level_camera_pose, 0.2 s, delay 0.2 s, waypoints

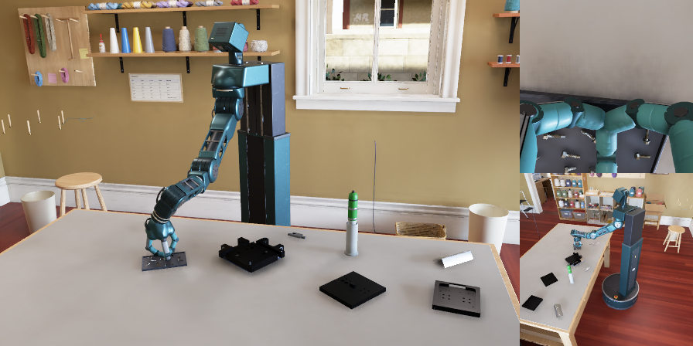R -344 786 1523, 9 99 11, 99 -8 -15, 1, tips 0 -10 136, 6 3 134, -9 5 137. Base. Camera 1548, -1 30 95, 100 3 0
R414696631509599511599492485001t500500500i500500500m500500500 B500500500

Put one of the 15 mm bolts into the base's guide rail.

R414695631510599512599492485000t500503498i498499499m505497497
